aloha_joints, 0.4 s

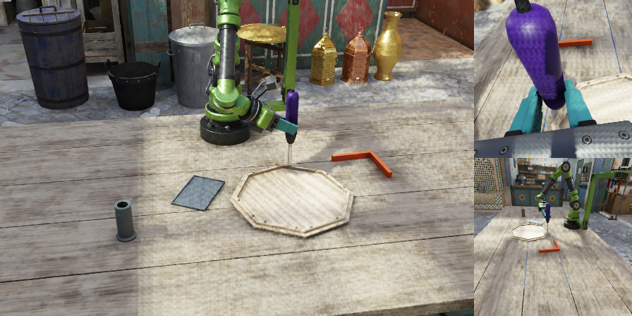R joints -1 18 -10 129 -95 -94 -121, 267 139 910, -21 83 -51, 97 24 0, 33. Camera 1481 -205 1527, -86 14 -50, 16 99 1
[-0.019, 0.307, -0.166, 2.249, -1.664, -1.634, -2.119, 0.36]

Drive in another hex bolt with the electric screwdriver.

[-0.023, 0.310, -0.167, 2.253, -1.670, -1.622, -2.123, 0.01]
